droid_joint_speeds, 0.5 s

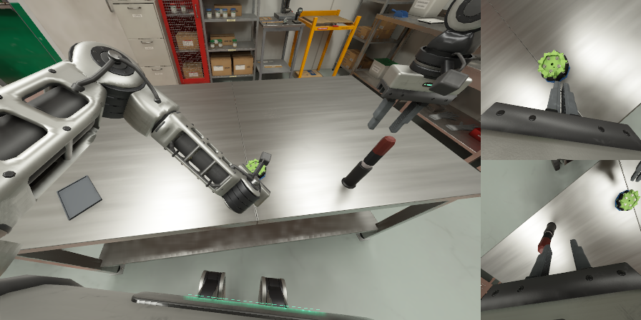R joints 123 55 -120 95 108 -87 -135, 456 -309 271, 0 0 -100, 18 98 0, 37. L joints 93 5 -131 114 28 -69 -87, 411 -14 62, 66 -16 -73, -57 -75 -35, 5. Torso joints 402. Base. Head 5 50. Camera 117 7 511, 64 6 -77, 9 -100 0

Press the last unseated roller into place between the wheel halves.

[0.00, 0.01, -0.01, 0.01, 0.00, 0.01, 0.00, 0.69, -0.33, 0.40, 0.02, 0.18, -0.89, 0.08, -0.34, 1.00, 0.005, 0.000, 0.000, 0.000, 0.00, 0.00]
